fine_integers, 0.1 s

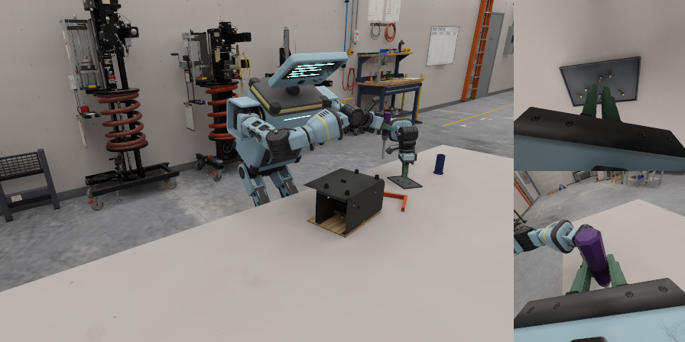R 557 174 309, 16 91 -38, 98 -18 0, 29. L 545 367 41, 3 4 -100, -72 69 0, 10. Base. Camera 1378 -1003 624, -80 50 -35, 54 84 -4
55685,17367,30896,-16434,-13724,-11041,2900,54469,36720,4146,-12106,28508,298,982,0,0,0

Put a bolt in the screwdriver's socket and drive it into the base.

55672,17350,30953,-16427,-13711,-11058,0,54438,36684,3249,-11901,28583,221,991,8,16,0
